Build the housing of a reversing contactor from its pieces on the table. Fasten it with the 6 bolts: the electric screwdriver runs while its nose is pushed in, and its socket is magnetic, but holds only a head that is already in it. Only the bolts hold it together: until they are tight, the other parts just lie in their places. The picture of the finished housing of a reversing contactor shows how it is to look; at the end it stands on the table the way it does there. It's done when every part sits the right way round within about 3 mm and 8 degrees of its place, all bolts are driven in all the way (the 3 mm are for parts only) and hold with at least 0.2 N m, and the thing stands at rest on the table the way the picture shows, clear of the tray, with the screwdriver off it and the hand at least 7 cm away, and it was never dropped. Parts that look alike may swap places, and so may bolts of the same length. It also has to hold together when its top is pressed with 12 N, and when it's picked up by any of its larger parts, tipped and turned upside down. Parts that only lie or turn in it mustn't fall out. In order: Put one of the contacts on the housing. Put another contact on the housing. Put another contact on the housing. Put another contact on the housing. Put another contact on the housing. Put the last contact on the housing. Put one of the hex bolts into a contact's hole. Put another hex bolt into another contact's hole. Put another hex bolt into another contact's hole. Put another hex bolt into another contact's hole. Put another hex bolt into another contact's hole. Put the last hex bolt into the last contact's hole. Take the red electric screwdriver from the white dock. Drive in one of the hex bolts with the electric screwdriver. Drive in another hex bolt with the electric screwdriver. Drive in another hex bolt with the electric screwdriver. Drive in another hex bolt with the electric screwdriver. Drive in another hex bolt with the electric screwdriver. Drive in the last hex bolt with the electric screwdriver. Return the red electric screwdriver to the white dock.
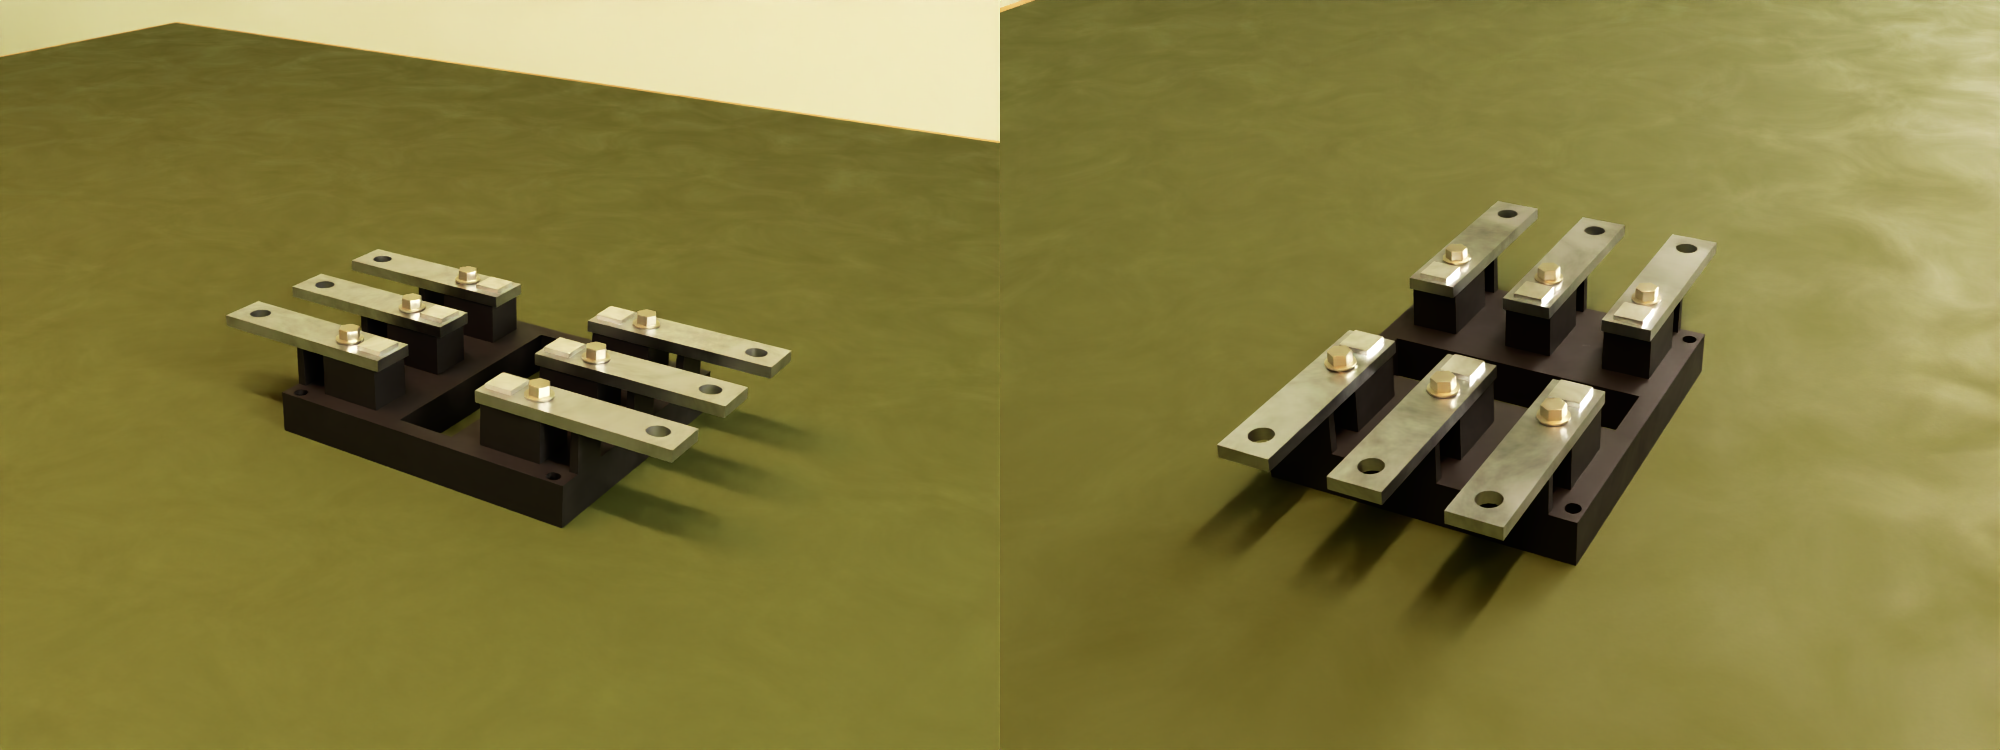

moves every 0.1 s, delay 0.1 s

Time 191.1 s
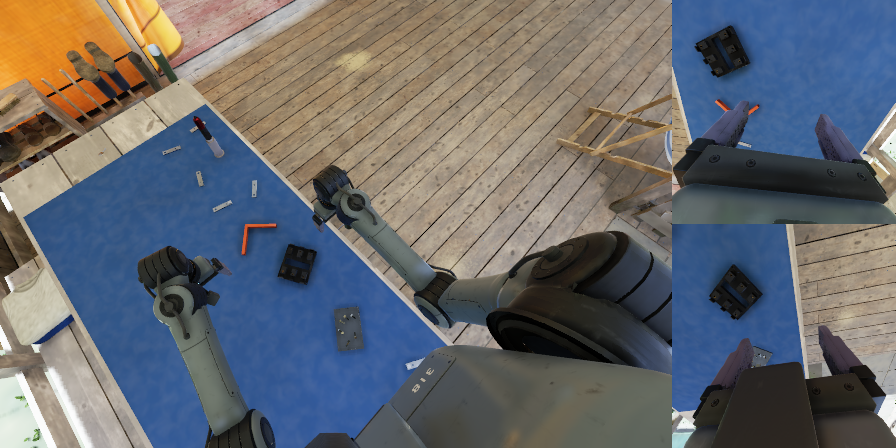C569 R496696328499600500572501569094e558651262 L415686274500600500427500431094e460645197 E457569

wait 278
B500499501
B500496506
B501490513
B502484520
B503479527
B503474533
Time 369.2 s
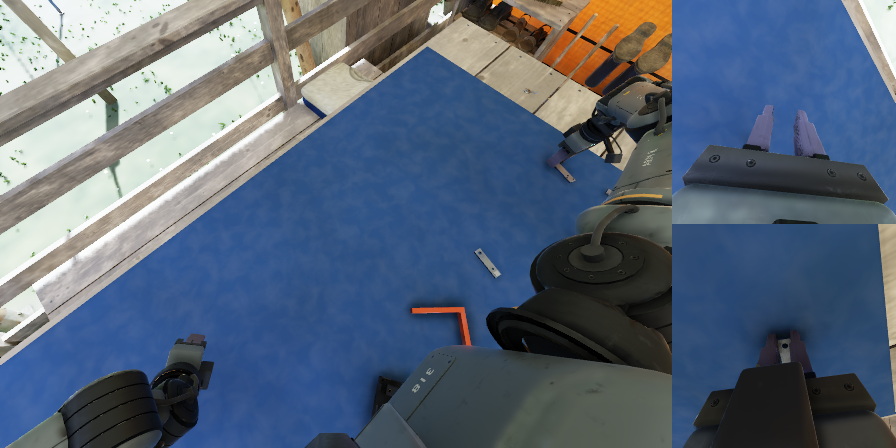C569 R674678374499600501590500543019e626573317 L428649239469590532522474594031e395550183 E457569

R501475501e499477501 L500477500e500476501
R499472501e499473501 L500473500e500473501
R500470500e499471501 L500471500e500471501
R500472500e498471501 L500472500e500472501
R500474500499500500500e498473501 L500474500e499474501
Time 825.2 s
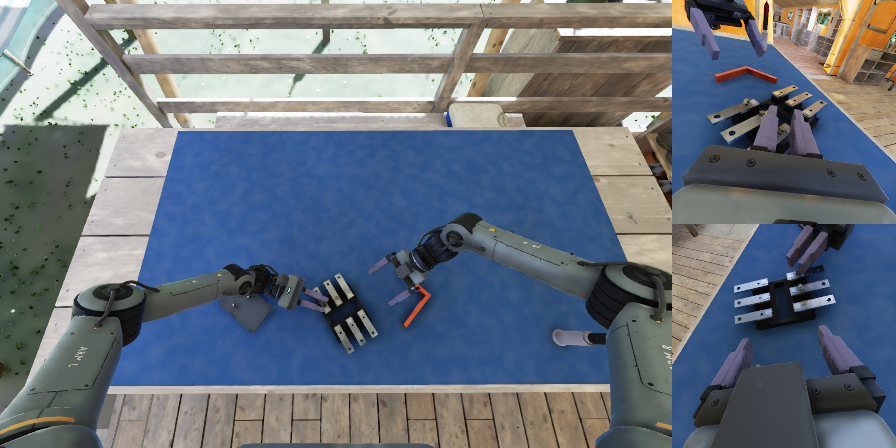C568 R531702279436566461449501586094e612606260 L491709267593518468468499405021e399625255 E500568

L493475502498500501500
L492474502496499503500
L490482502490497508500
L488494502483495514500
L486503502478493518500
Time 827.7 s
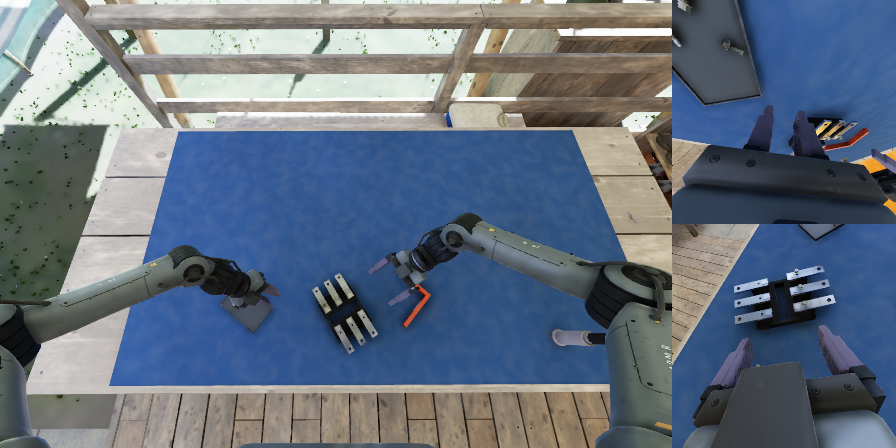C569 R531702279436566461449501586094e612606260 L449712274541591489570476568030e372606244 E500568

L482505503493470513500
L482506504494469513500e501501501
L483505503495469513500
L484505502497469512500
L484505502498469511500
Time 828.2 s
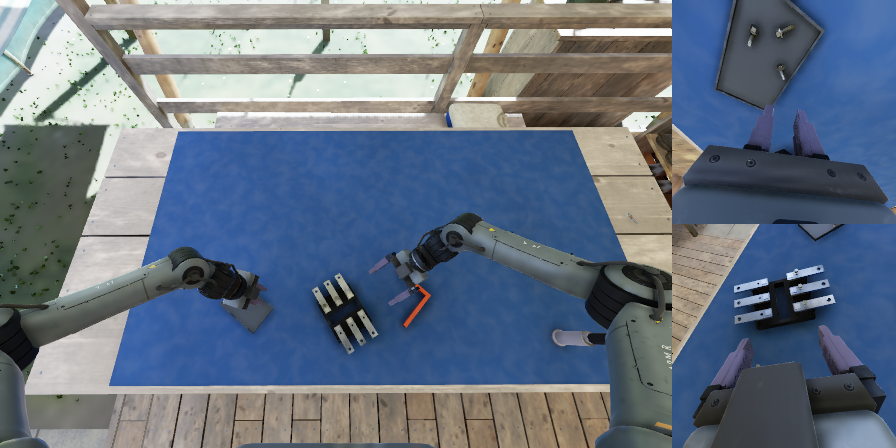C568 R531702279436566461449501586094e612606260 L439714275521598497522498598030e371606242 E500568

L486507502499474509500
L490509503499482507500
L495509501500490504500
L499506500500496502500
hold
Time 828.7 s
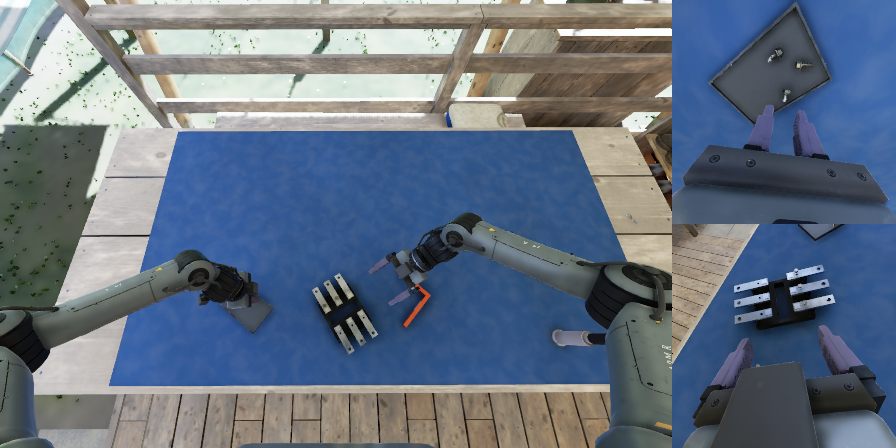C568 R531702279436566461449501586094e612606260 L433719276509600501486500599030e373610242 E500568

hold
L500500501
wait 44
L500500500500500500492
L497500499
L493501498500500500488
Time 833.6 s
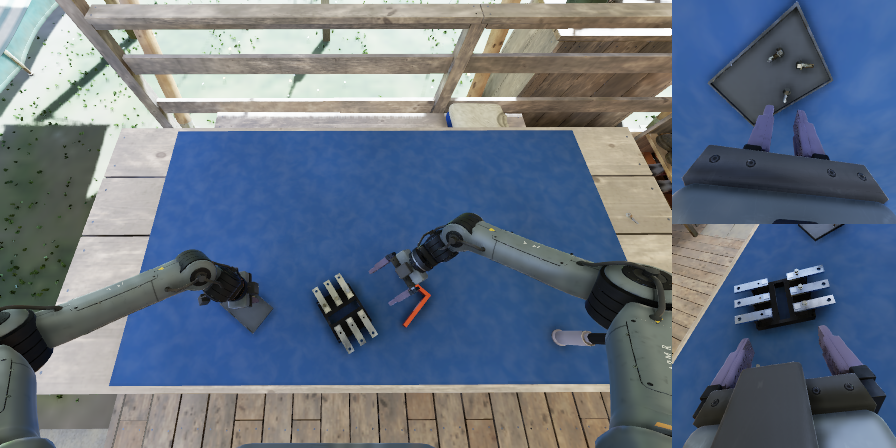C568 R531702279436566461449501586094e612606260 L433719276508600501486500599030e373610242 E500568

L488503497
L485505497
L483506497
L484505497500500499500
L488506497
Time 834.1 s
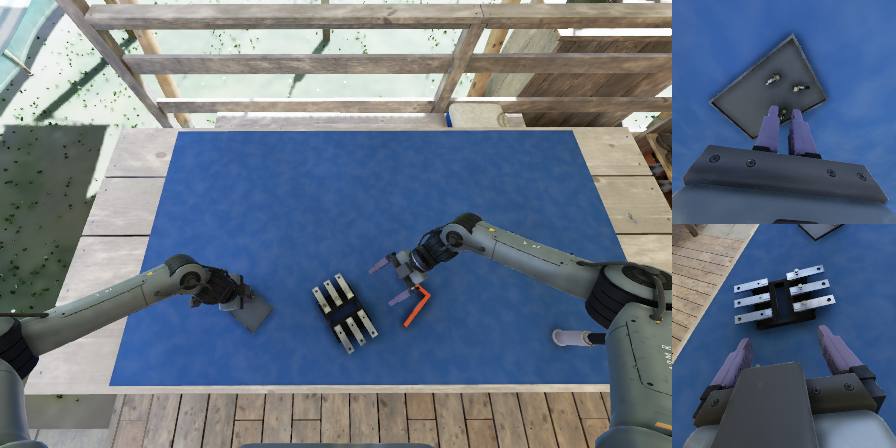C568 R531702279436566461449501586094e612606260 L426721275508600501486500599018e371608239 E500568

L493507499
L498508499
L499508500
L500507500
L500505499
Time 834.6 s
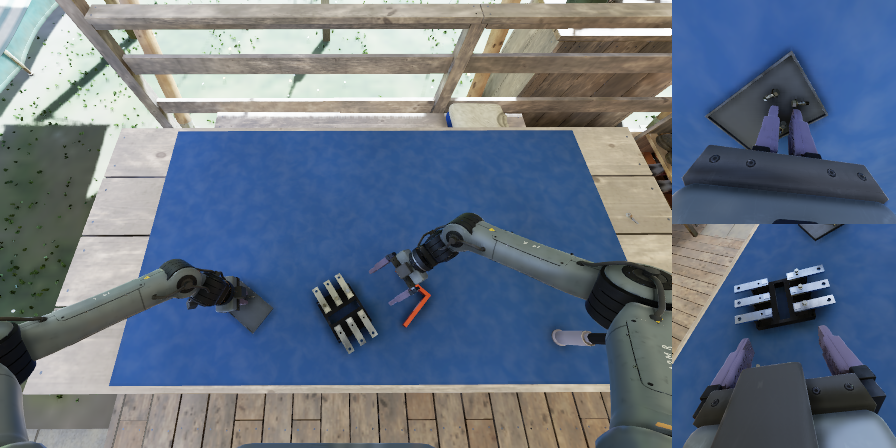C568 R531702279436566461449501586094e612606260 L423725274509600501486500599018e370609237 E500568

L500503499
hold
hold
L500500501
hold
hold
hold
L500500500
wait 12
L501500500500500499500
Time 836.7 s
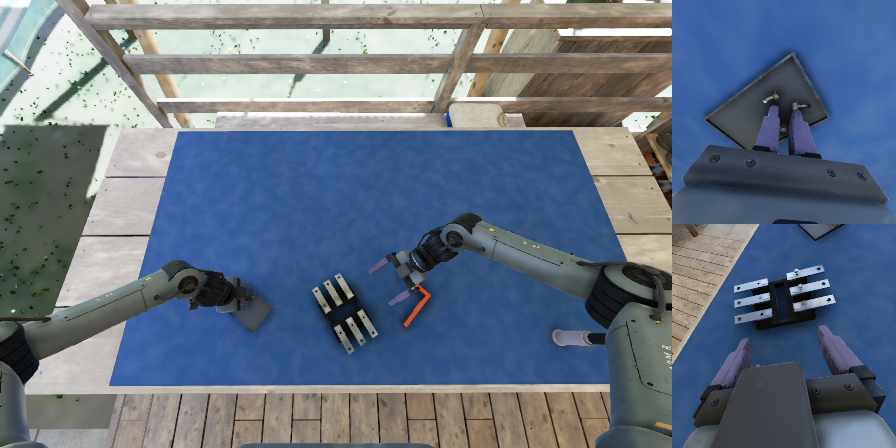C568 R531702279436566461449501586094e612606260 L423726274509600501486500599018e370610237 E500568

hold
hold
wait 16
L500500500500500501500
hold
hold
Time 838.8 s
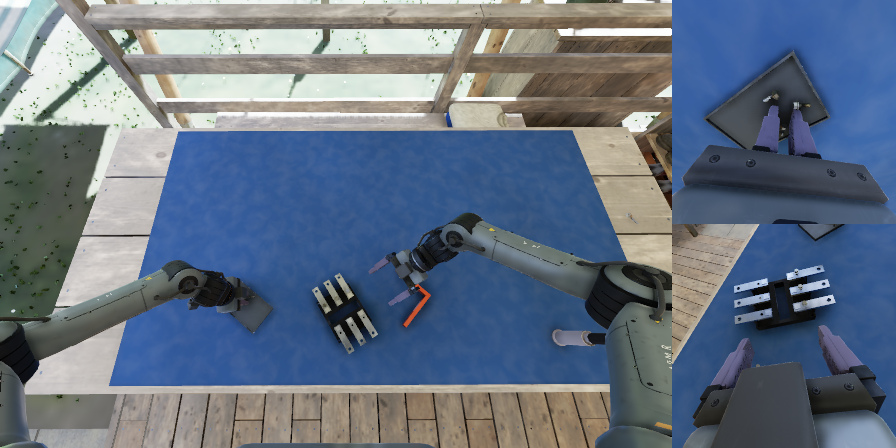C568 R531702279436566461449501586094e612606260 L423726274509600501486500599018e370610237 E500568

hold
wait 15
L500500500500500501500
hold
hold
hold
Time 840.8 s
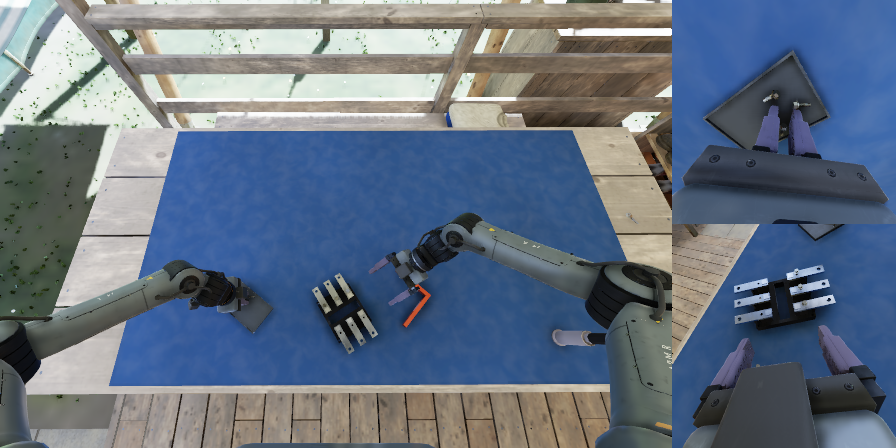C568 R531702279436566461449501586094e612606260 L423726274508600501486500599018e371610238 E500568

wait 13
L500500500500500500493
hold
hold
L500500500500500500504
L500500500500500500496
hold
hold
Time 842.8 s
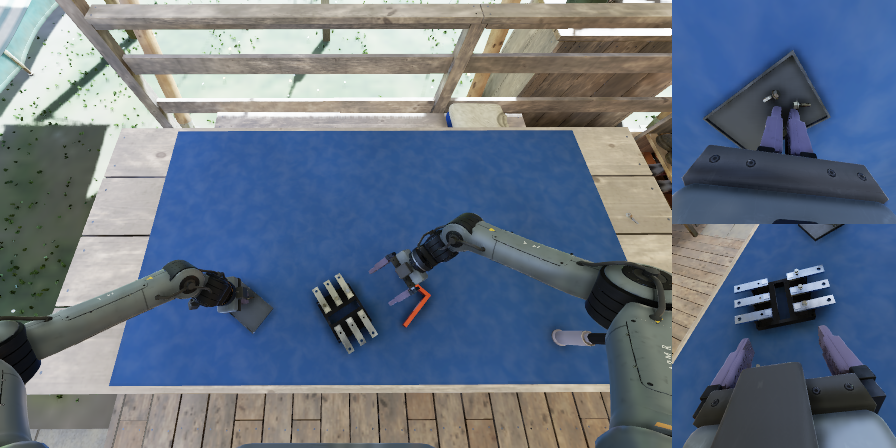C568 R531702279436566461449501586094e612606260 L423726274508600501486500599011e371610238 E500568

L500500500500500500504
L500500500500500500504
hold
hold
hold
L500500500500500500504
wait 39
L500499500
L500497500
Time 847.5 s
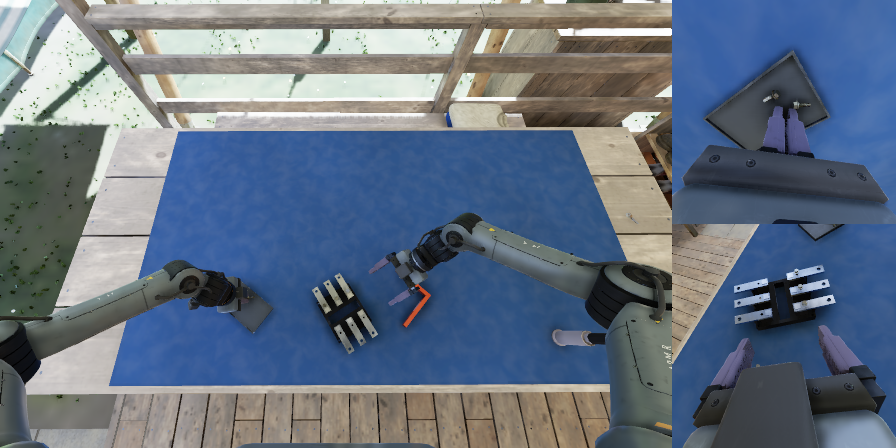C568 R531702279436566461449501586094e612606260 L423726274508600501486500599007e371610238 E500568

L500490500
L499481500
L500475500500501500500e492485501
L502472500500503499500
L507475499500509497500
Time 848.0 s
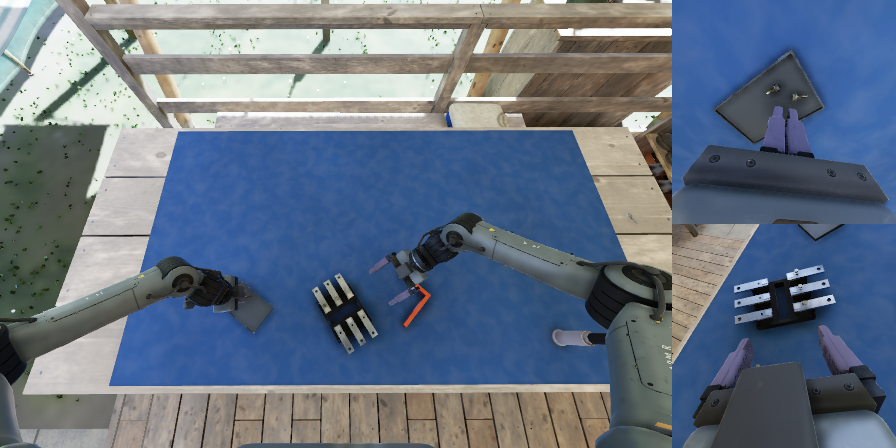C568 R531702279436566461449501586094e612606260 L423719274508600501486500599007e368605237 E500568

L514483495499519494500
L520491493500526491500
L524495492502530489500
L525497491503532489500
L525496490505532488500
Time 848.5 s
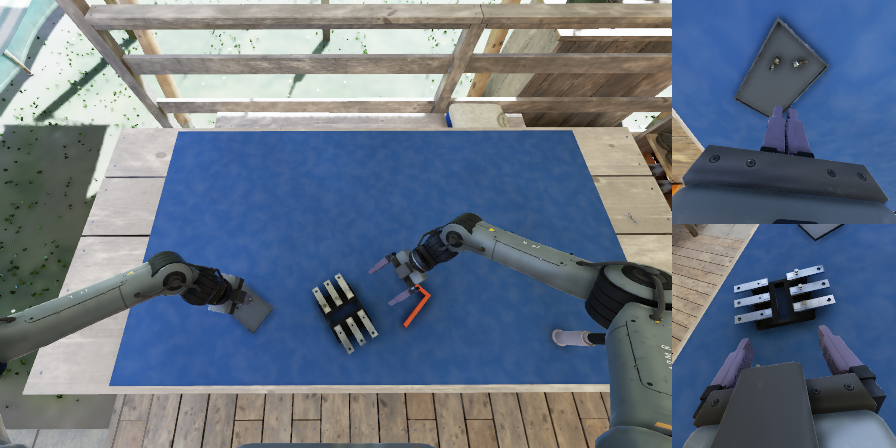C568 R531702279436566461449501586094e612606260 L432710271521598497524498597007e366602237 E500568

L526496491506531487500
L526497491507531487500
L527496492508531487500
L526495493509530486500
L525495492510529486500e503501505
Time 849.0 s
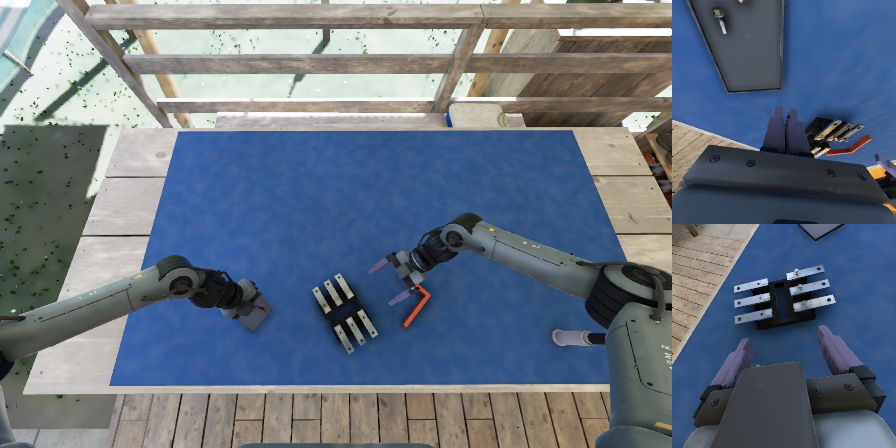C568 R531702279436566461449501586094e612606260 L446708266539591490572476565007e367603238 E500568

L526496491512528485500
L527496492513528485500
L526497492514527485500
L526497493515526484500
L526497491516526483500
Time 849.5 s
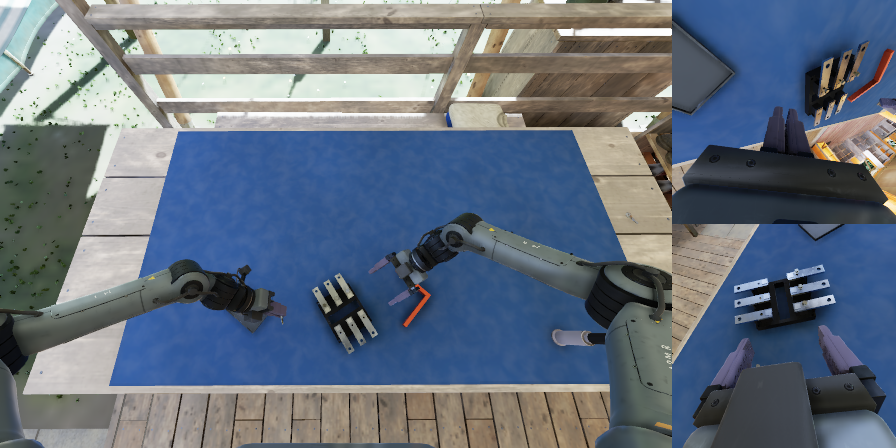C569 R531702279436566461449501586094e612606260 L461706262556581483583445511007e370605241 E500568

L526496490517525483500
L526496490518524483500
L525495491519522483500
L525494491520521482500
L525495491521521482500e509506507
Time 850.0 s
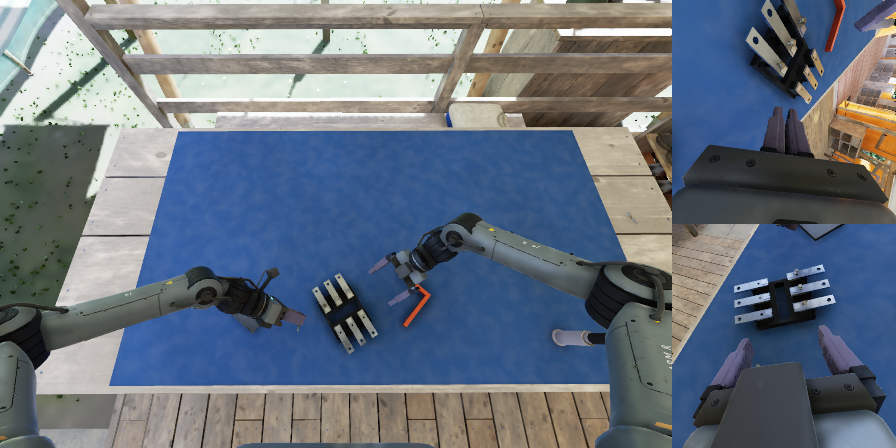C568 R531702279436566461449501586094e612606260 L476704257571567478553428455007e374610243 E500568

L525496492522520481500
L524496493522518481500
L524495492523517481500
L524494491524516481500
L524495491524514481500
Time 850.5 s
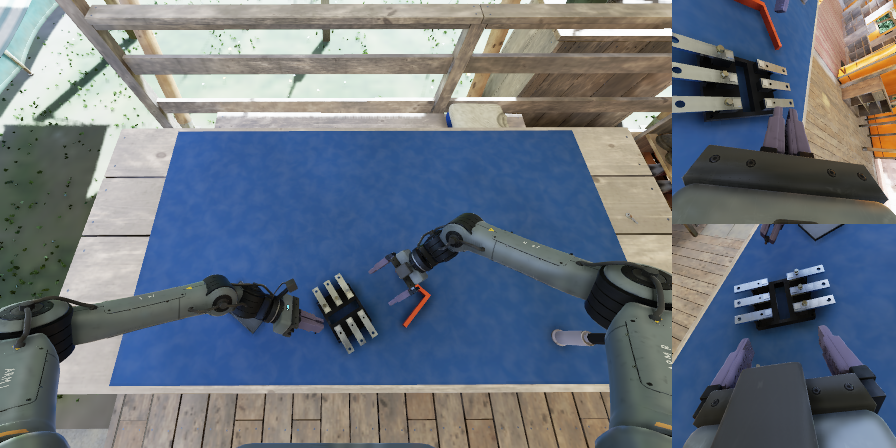C568 R531702279436566461449501586094e612606260 L490701252583549473505446416007e380615247 E500568

L523495492524513481500
L523496492524512481500
L519501495520509484500
L512510497513506489500
L506516498508503494500
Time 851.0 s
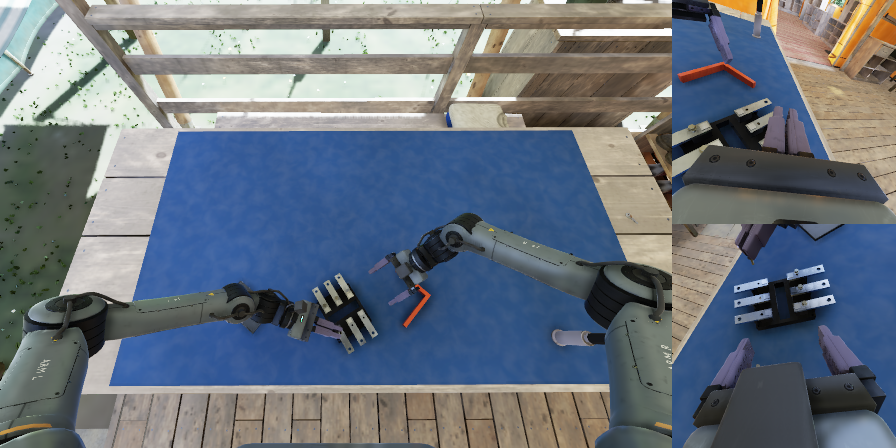C568 R531702279436566461449501586094e612606260 L502699248590531470471492405007e388621250 E500568

L503520497
L501517498
L500509500
L500504501
hold
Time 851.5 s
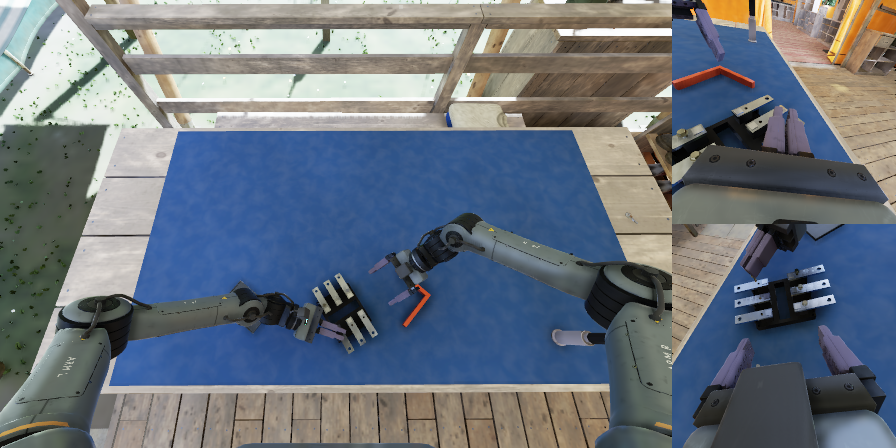C569 R531702279436566461449501586094e612606260 L504707247591528470469500405007e394626250 E500568

hold
hold
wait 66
L500501501
L500502501
L501501500500500501500
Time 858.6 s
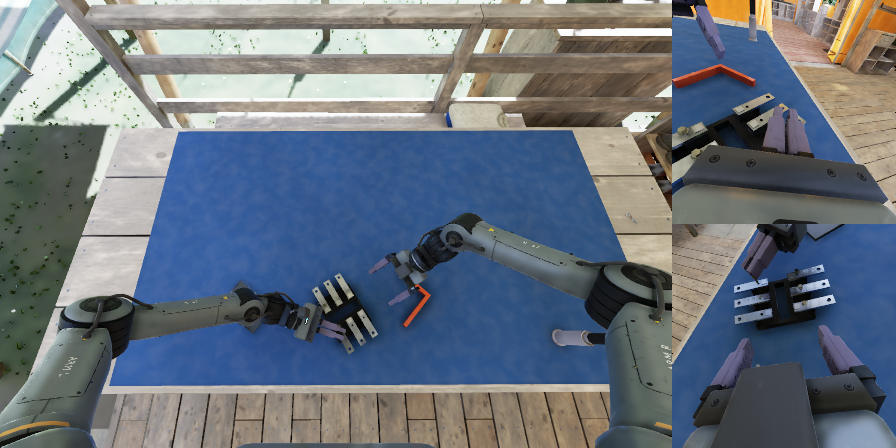C568 R531702279436566461449501586094e612606260 L504708247591528470469500405007e394626250 E500568

hold
L500500500
hold
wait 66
L500501501500500499500
L500501501500499499500
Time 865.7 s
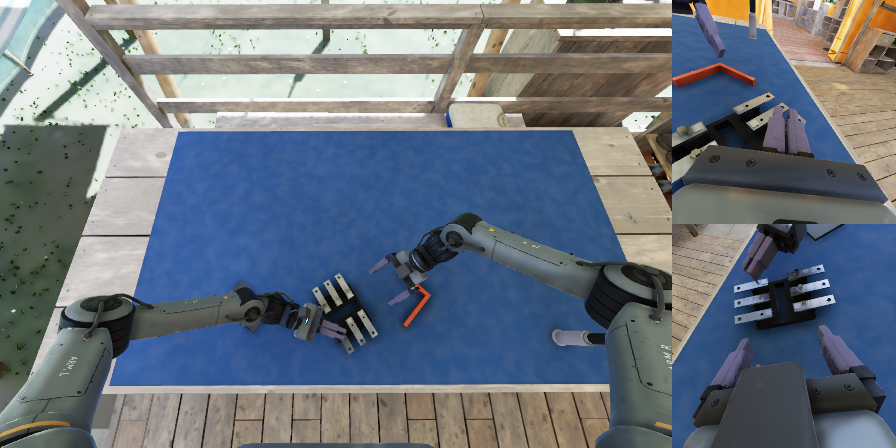C568 R531702279436566461449501586094e612606260 L504708247591529470469499405007e394626250 E500568

hold
L499500500
hold
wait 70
L500501500
L500502500
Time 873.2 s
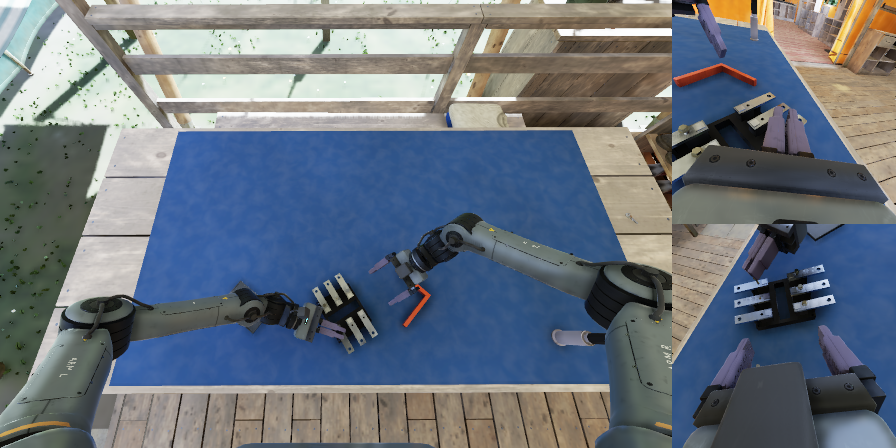C568 R531702279436566461449501586094e612606260 L504708247591528471470500405007e394626249 E500568

L500502500
L500502501
hold
L501501500
hold
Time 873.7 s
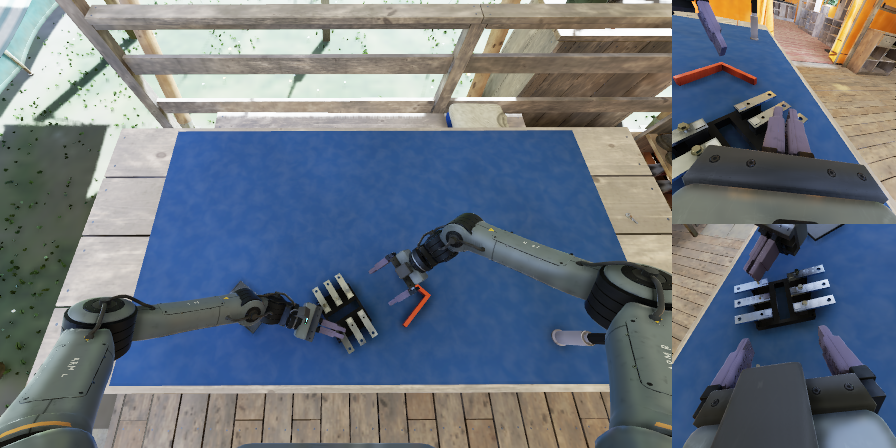C568 R531702279436566461449501586094e612606260 L504709247591528471469500405007e395627249 E500568

L500501500
hold
hold
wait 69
L500502500
L501505501
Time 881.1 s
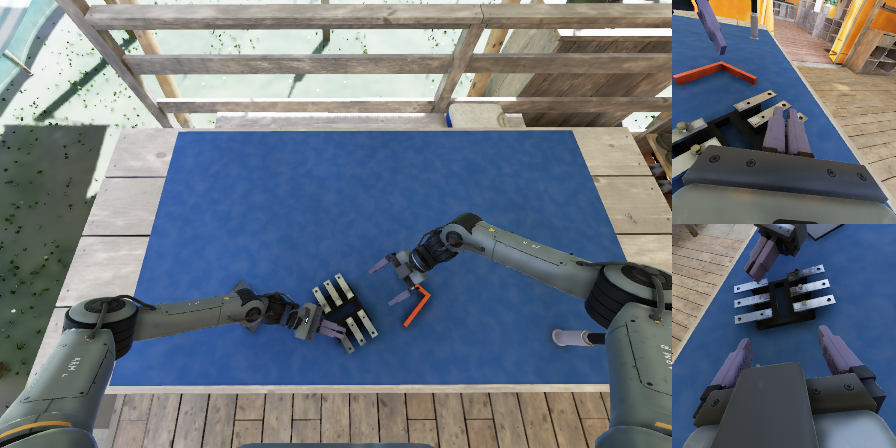C568 R531702279436566461449501586094e612606260 L504710247591528471469500405007e395627249 E500568

hold
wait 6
L501500501500500500515
L501500501500500500514
hold
hold
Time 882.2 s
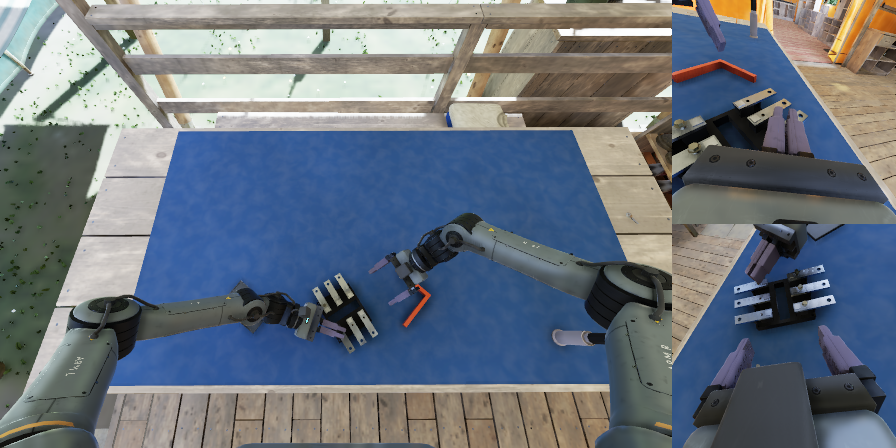C569 R531702279436566461449501586094e612606260 L504711247591529470469499405007e396628249 E500568

hold
hold
hold
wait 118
L499499500
L499495501500500500503
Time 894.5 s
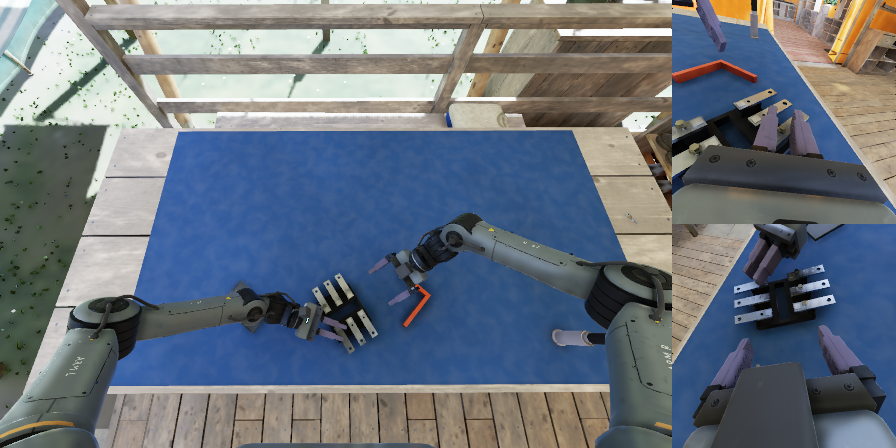C568 R531702279436566461449501586094e612606260 L504711248591528470469499405021e396628249 E500568

L497487502
L495479502500500500507
L492475502498499502500
L489477503495498505509
L482486504488495510500
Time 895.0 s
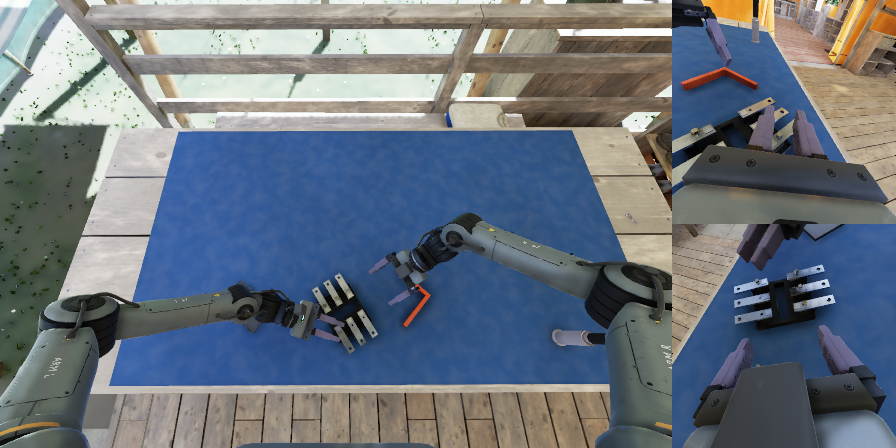C568 R531702279436566461449501586094e612606260 L501701249591530471471497404030e390623250 E500568

L475496505481492516500
L471503506478489519500
L470507507478487521500
L470507506478486521500
L470506506478485521500
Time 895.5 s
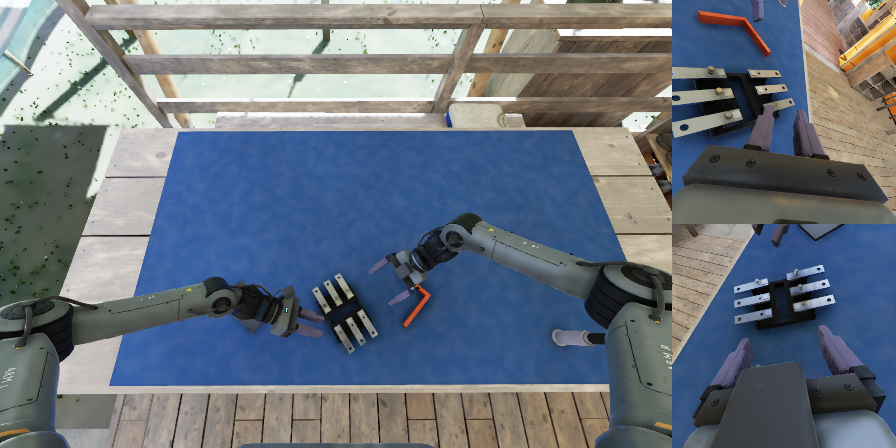C568 R531702279436566461449501586094e612606260 L487701252583549473497456410030e379614247 E500568

L470507506479483521500
L471508506480482521500
L472508505481480520500e491489498
L471508506482479520500
L469508507483478520500
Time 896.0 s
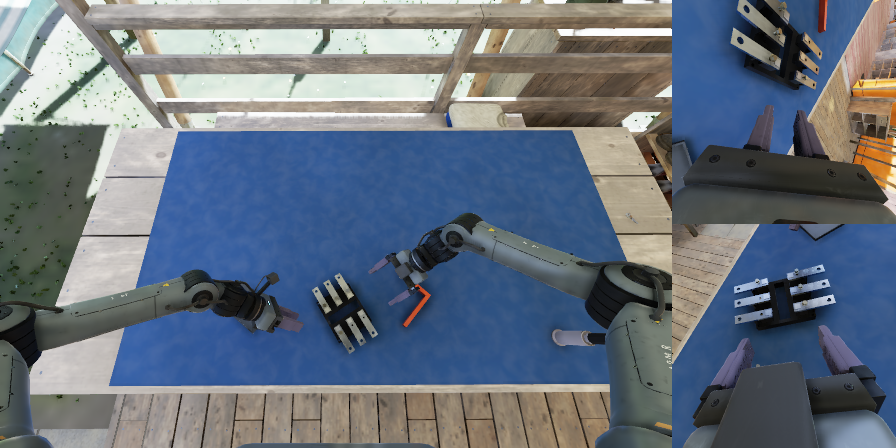C568 R531702279436566461449501586094e612606260 L470705255568570477547434441030e373607244 E500568

L469509507484477520500
L470509506485476519500
L470508505487475519500
L469507505488474519500
L468507505489473518500
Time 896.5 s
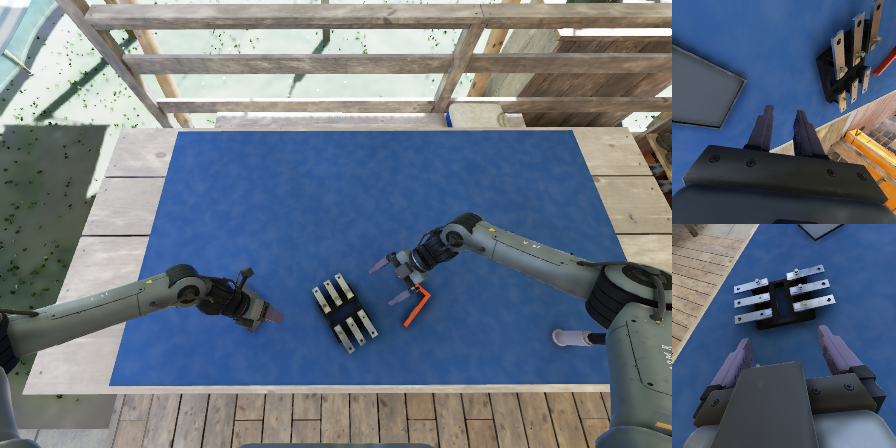C568 R531702279436566461449501586094e612606260 L453710259548586482586450491030e369603241 E500568

L468506506491472518500
L468506506493471518500
L468506506494471517500
L469506506495470516500
L470506507497470515500
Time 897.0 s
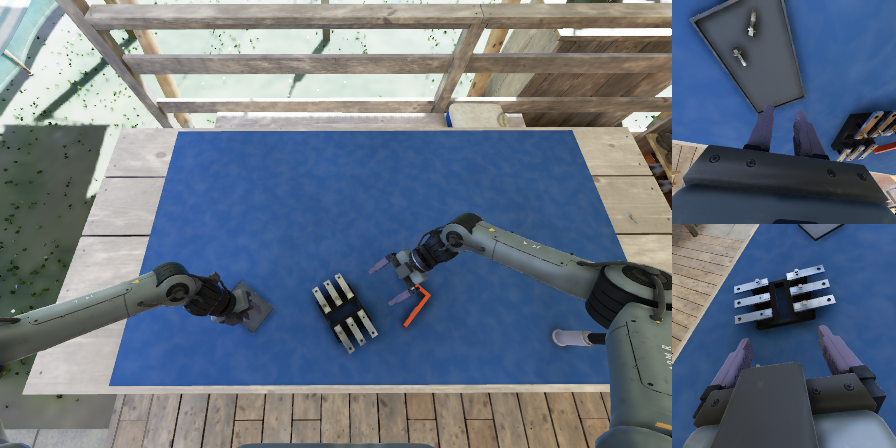C569 R531702279436566461449501586094e612606260 L435713262526596489587482546030e366601238 E500568

L471507507498471515500
L476510505499476512500
L483511504500483508500
L491509502500491505500e503502504
L497506500
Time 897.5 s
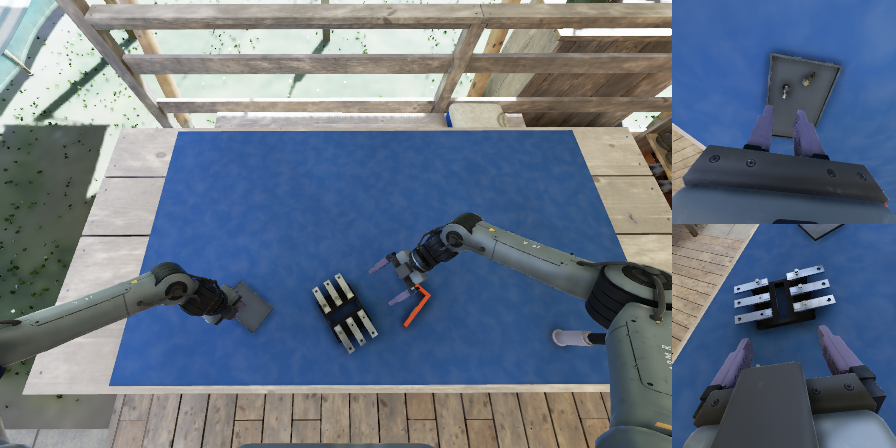C568 R531702279436566461449501586094e612606260 L422718265508600494560500580030e366602237 E500568

L500502500
hold
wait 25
L500500500500500500489
L498501502
L495502504500500500485
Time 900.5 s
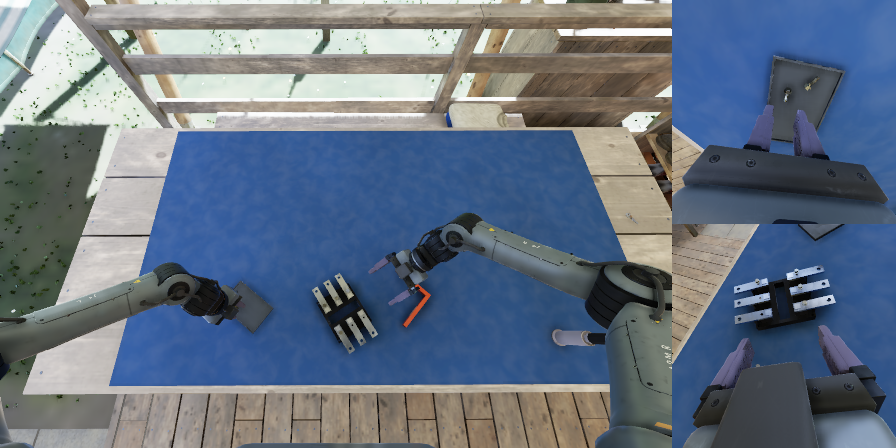C568 R531702279436566461449501586094e612606260 L421719265507600494560500580030e367602238 E500568

L491503507
L487504509500501500500
L486504510
L487504510500501500500
L490505508
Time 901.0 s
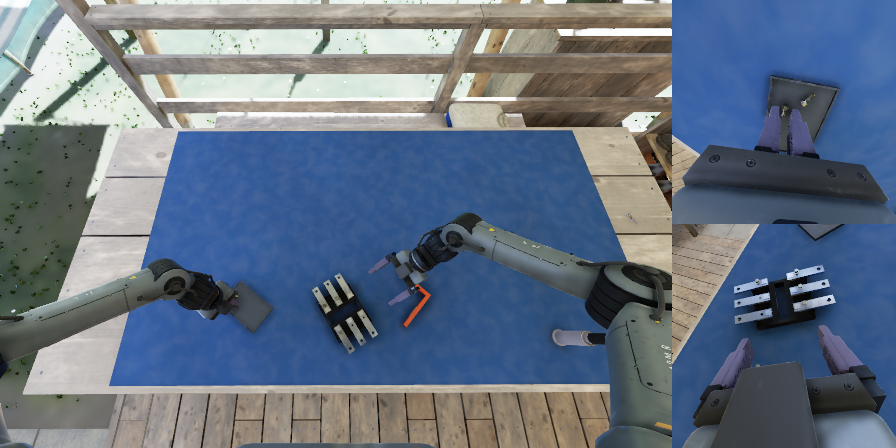C568 R531702279436566461449501586094e612606260 L416721269507600494560500580015e367602238 E500568

L495507505501501500500
L498508502
L499509500500500500500
L500508500
L501506500
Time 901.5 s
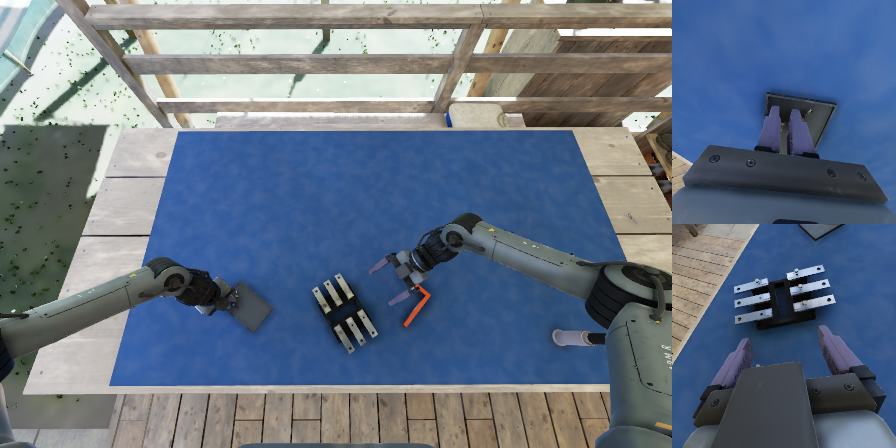C569 R531702279436566461449501586094e612606260 L413725271507600495561500579015e368603239 E500568

L500503500
hold
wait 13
L500500500500500500494
hold
hold
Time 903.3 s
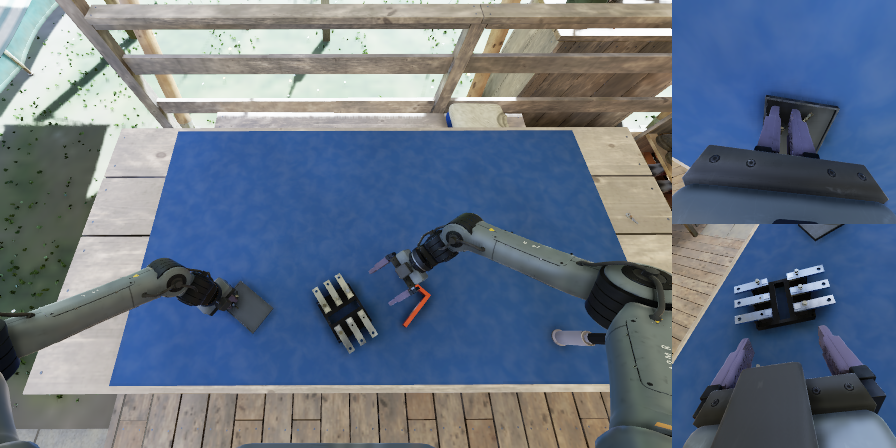C568 R531702279436566461449501586094e612606260 L413726271507600495561500579015e368604239 E500568

L500500500500500500504
L500500500500500500497
hold
hold
hold
hold
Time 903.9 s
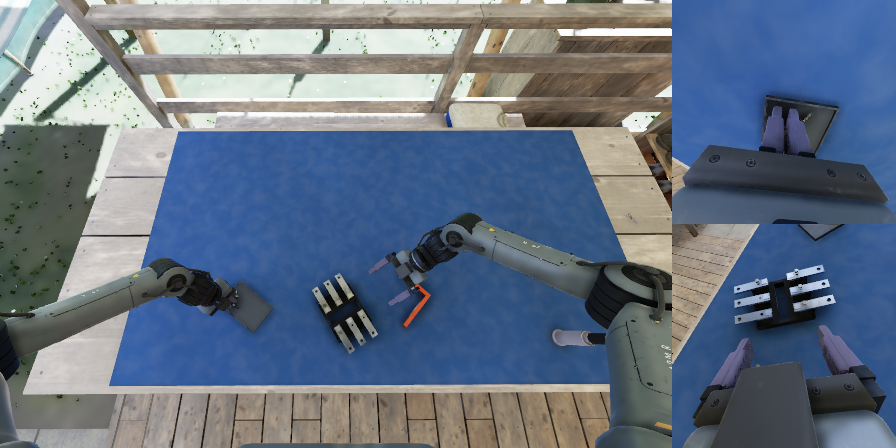C568 R531702279436566461449501586094e612606260 L413726271507600495561500579008e368604239 E500568

L500500500500500500497
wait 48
L500498499
L500492499
L500483499
L502476499500501500500
L504472499500503499500
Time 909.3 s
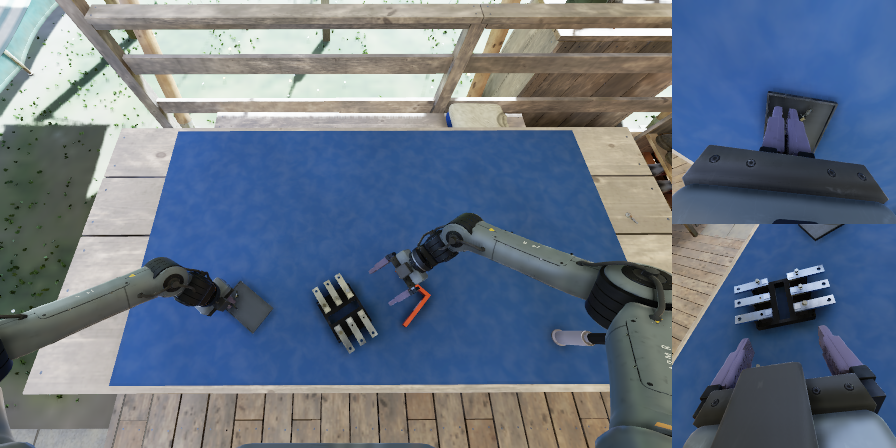C569 R531702279436566461449501586094e612606260 L413722271507600495561500579008e367602238 E500568

L511473498500507496500
L522481497501515492500
L532489496502523488500
L538494493503527485500
L539496492505528484500
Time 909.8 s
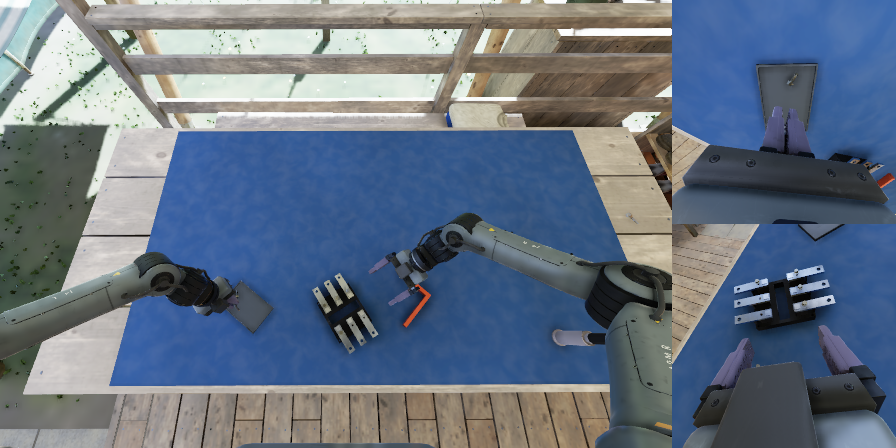C568 R531702279436566461449501586094e612606260 L423710269517598494577491563008e364597236 E500568

L538497492507528484500e503503505
L539496493508528484500
L540494495510528483500
L540493494511527483500
L538493492513526483500
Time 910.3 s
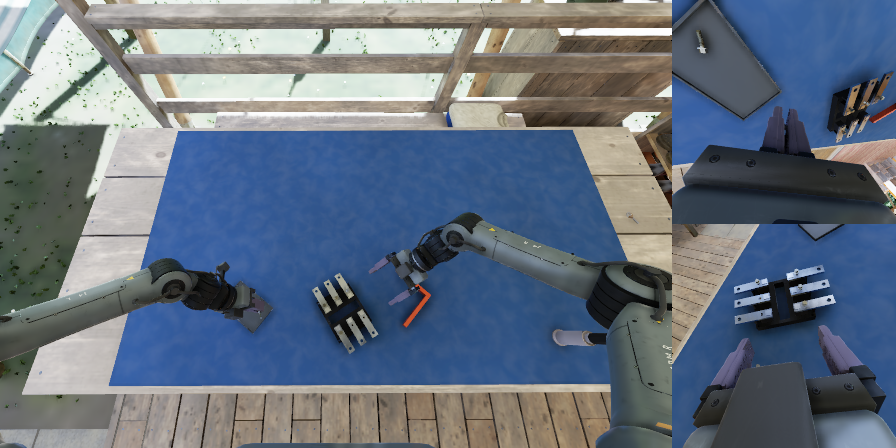C568 R531701279436566461449501586094e612606260 L445707265542590490590459512008e366599239 E500568

L539494492514525483500
L539495492515524483500
L539496494517523483500
L539496494518521483500
L540495494519520482500
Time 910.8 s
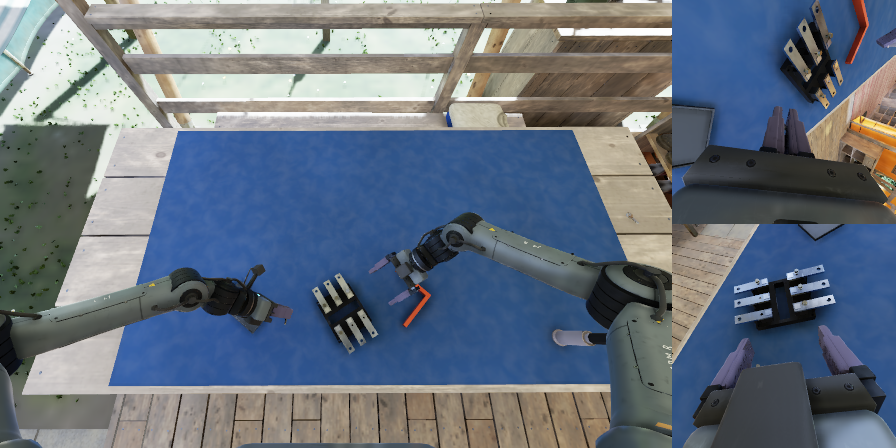C568 R531702279436566461449501586094e612606260 L467704261564576488566438457008e370605241 E500568

L540494494521520482500
L540493494522519482500e515513509
L540494494522517482500
L539495493523516483500
L539493491524514483500
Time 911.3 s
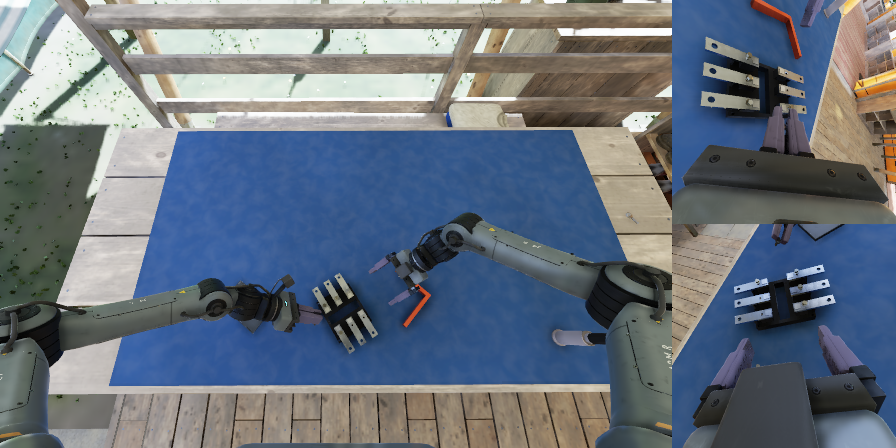C568 R531702279436566461449501586094e612606260 L489701258582556487521449417008e378613245 E500568

L538492491525513482500
L536494492525511482500
L531498494522509485500
L523506496516506489500
L513514499510503493500
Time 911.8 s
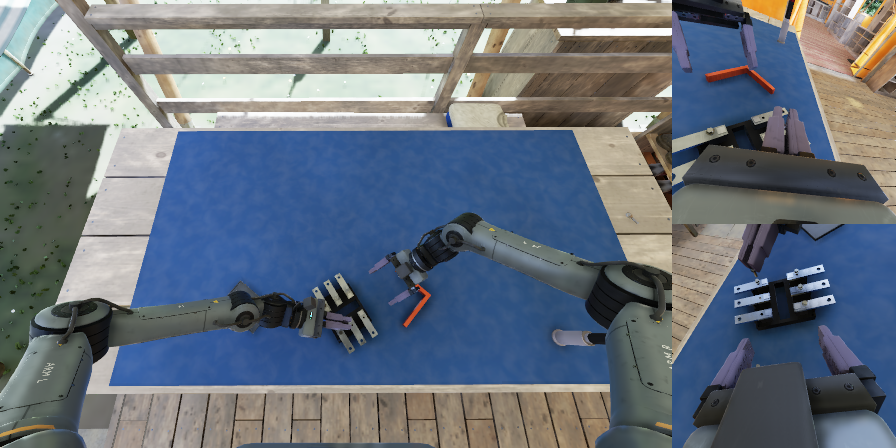C568 R531702279436566461449501586094e612606260 L509699253593533486489490401008e389623248 E500568

L505519500
L500519499
L499512500
L499505500
hold
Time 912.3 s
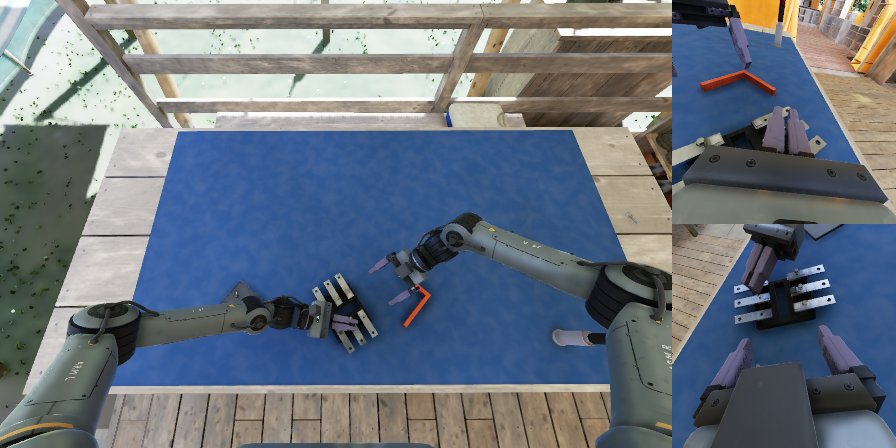C568 R531702279436566461449501586094e612606260 L513707253595528486486500401008e396629247 E500568

L500501500
hold
hold
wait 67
L500501500
L500502500
